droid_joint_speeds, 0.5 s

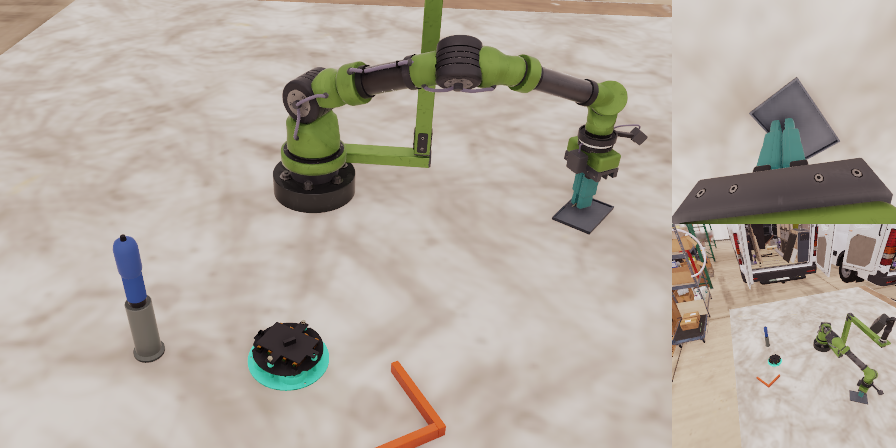R joints -63 63 52 71 -72 80 153, -1 538 23, 0 1 -100, 86 51 0, 6. Camera 1184 208 787, -80 -11 -59, -13 99 0

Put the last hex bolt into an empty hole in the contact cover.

[0.74, -0.16, 0.37, 0.66, 0.06, -0.36, -0.68, 1.00]
